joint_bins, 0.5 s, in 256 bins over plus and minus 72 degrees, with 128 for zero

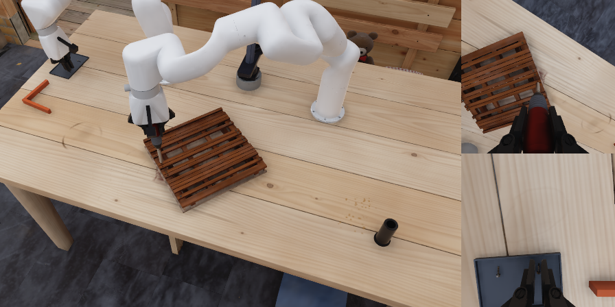R joints -62 14 -13 131 11 47 14, 174 -717 46, 3 21 -98, 99 -13 0, 9. L joints 29 41 27 62 -19 80 83, 523 -132 228, 2 0 -100, 48 -88 1, 32. Camera 1209 348 1122, -59 -21 -78, -32 95 -1

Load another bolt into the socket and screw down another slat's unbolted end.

128 131 128 127 131 126 128 26 128 127 128 132 127 125 129 0
